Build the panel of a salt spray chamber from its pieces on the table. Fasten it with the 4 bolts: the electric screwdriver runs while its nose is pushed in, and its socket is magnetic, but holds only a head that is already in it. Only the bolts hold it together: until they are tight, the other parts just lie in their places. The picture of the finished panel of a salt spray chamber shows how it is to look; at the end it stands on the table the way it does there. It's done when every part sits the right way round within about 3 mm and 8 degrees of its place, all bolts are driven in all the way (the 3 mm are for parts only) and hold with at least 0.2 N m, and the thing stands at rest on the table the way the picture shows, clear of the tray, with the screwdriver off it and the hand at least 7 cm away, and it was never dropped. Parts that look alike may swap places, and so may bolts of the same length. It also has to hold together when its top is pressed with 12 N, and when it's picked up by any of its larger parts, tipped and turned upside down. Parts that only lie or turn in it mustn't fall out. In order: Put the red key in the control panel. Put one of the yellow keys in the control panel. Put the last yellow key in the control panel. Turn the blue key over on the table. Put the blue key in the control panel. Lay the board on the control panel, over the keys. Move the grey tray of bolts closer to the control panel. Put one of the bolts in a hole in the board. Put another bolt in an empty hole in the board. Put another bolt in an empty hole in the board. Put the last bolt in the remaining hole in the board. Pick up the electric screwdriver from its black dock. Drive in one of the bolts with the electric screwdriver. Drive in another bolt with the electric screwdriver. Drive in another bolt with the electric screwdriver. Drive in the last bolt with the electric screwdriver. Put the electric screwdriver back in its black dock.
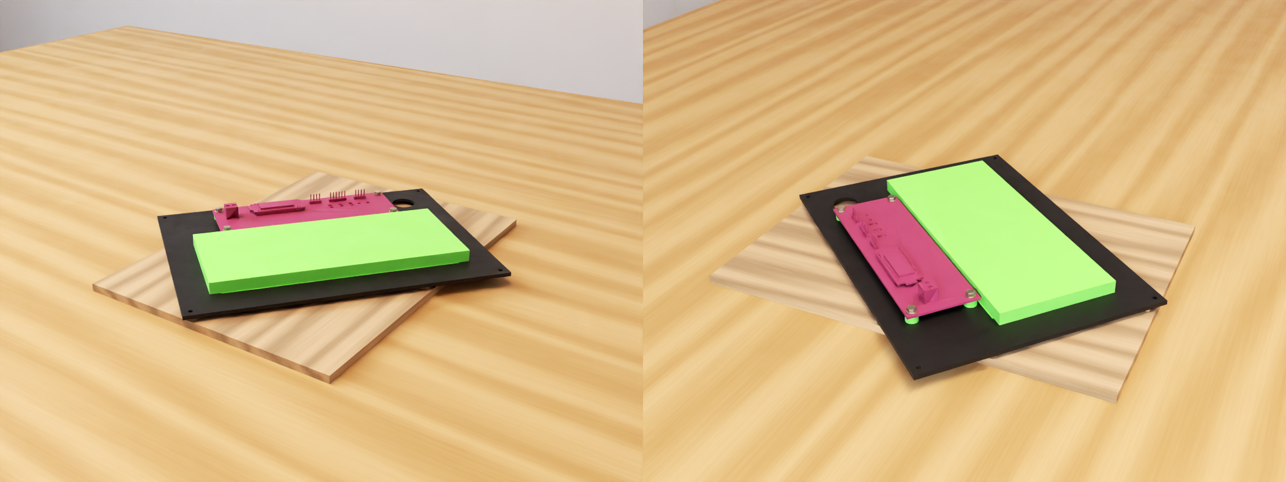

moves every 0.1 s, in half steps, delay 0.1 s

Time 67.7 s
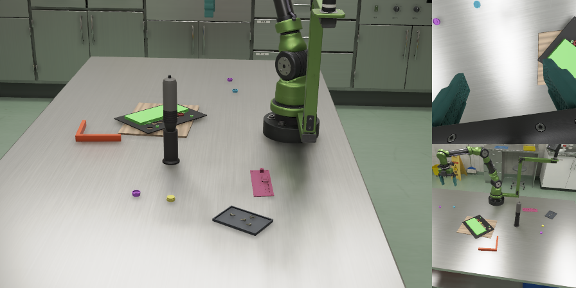C522 R499602792500600500495500400094e544549728

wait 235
R500498500
R503482501500496500500
R505470502500490500460
R510484506500476500460
R517512511500460500460
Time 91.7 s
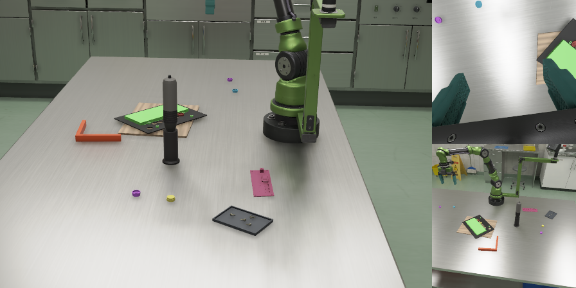C522 R500599792500600500497500400094e544549728

R526546516500450500500
R533572516500448500460
R537590519500448500470
R537598519500448500500e496502505
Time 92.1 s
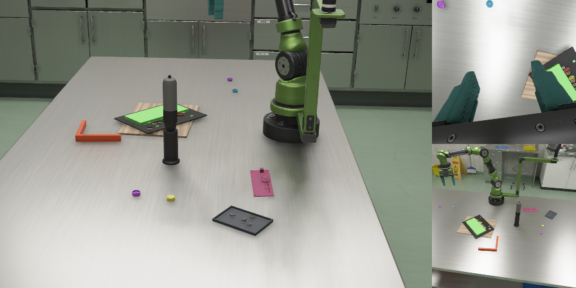C522 R505607795500600500532500405059e546548729

R535600520500444500500
R535600520500440500500e489508517
R535600520500444500500
R532600519502450499500e485516528
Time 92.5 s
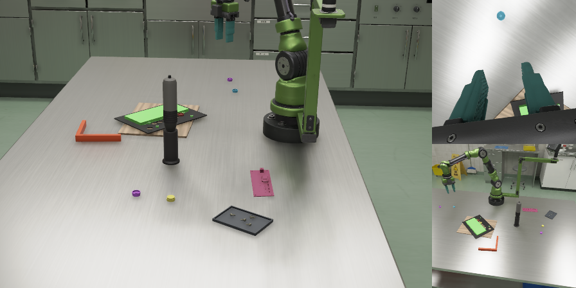C522 R513628799500600499568500426044e545550732

R532600519502456499500e481520532
R531600516500458500500
R528594515501458502500e483526541
R523586513501460502500
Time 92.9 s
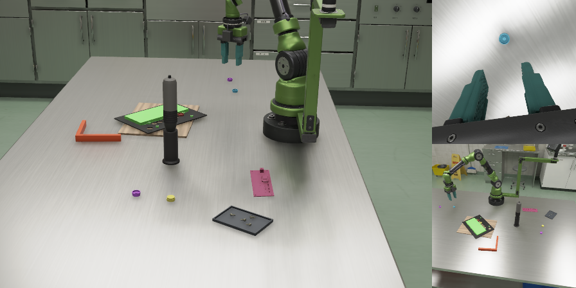C522 R519648803500600500587500450044e542554740

R516564510500470500500
R510544506500478500500e492516520
R504528503502486499500
R500518500
